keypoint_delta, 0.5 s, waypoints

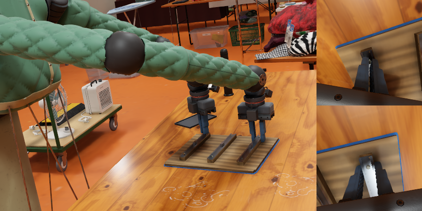R 248 611 1495, 0 100 0, 87 0 -49, 21. L 76 594 1598, 0 100 0, 49 0 -87, 5. Camera 635, -4 29 96, 99 15 0

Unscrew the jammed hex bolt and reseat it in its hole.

R500501500518499490482499510 L500501500487500502513499499
